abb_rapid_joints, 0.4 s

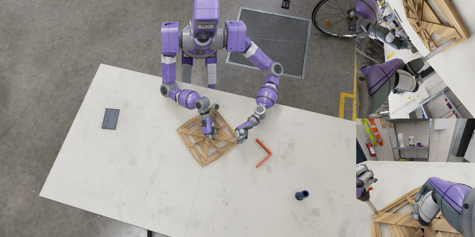R joints 66 6 -45 102 5 -78 82, 580 78 82, 20 54 -82, 94 -34 0, 0, tips 18 36 107, 18 58 108, 7 44 74, -10 40 66. L joints 66 55 -42 93 -44 17 14, 662 216 153, 99 -8 -7, 9 99 6, 0, tips 36 -63 103, 20 -36 69, 5 -35 68, -9 -33 63. Torso joints 354. Base. Camera 1170 -88 1689, -40 -4 -92, -1 100 -3
T_ROB_R: MoveAbsJ [66.1,6.5,-44.5,101.7,4.6,-78.2,81.6], vmax, fine, tool0;
T_ROB_R: g_MoveTo 0.0;
T_ROB_R: Set_thumb [17.6,36.3,106.5];
T_ROB_R: Set_index [18.4,57.6,107.9];
T_ROB_R: Set_middle [6.6,43.6,74.1];
T_ROB_R: Set_ring [-10.0,40.0,65.8];
T_ROB_L: MoveAbsJ [65.8,54.6,-42.3,92.8,-43.9,17.1,14.2], vmax, fine, tool0;
T_ROB_L: g_MoveTo 0.0;
T_ROB_L: Set_thumb [35.5,-63.1,102.8];
T_ROB_L: Set_index [20.2,-36.4,68.7];
T_ROB_L: Set_middle [5.5,-35.5,68.3];
T_ROB_L: Set_ring [-9.3,-32.5,62.7];
Set_torso [353.6];
Set_base [0.0,0.0,0.0];

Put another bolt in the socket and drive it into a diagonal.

T_ROB_R: MoveAbsJ [66.2,6.5,-44.5,101.6,4.6,-78.1,81.6], vmax, fine, tool0;
T_ROB_R: Set_thumb [17.7,36.4,106.5];
T_ROB_R: Set_index [18.2,57.0,107.7];
T_ROB_R: Set_middle [6.6,43.7,74.3];
T_ROB_R: Set_ring [-10.0,40.6,65.6];
T_ROB_L: MoveAbsJ [65.2,54.0,-41.6,92.2,-43.7,17.5,13.4], vmax, fine, tool0;
T_ROB_L: Set_thumb [34.0,-64.3,102.3];
T_ROB_L: Set_index [21.7,-45.6,55.8];
T_ROB_L: Set_middle [5.3,-43.6,59.6];
T_ROB_L: Set_ring [-10.2,-41.5,53.7];
Set_base [0.1,0.1,0.0];
